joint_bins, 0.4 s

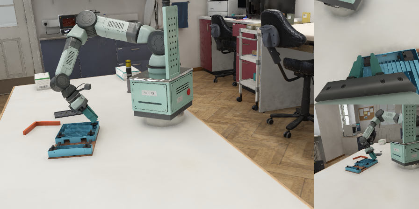R joints -13 71 42 100 -37 65 42, 239 232 820, -50 -32 -81, -54 84 0, 25. Camera -783 1411 1347, 48 -83 -30, -87 -48 -6

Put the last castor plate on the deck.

134 116 129 128 118 137 106 53
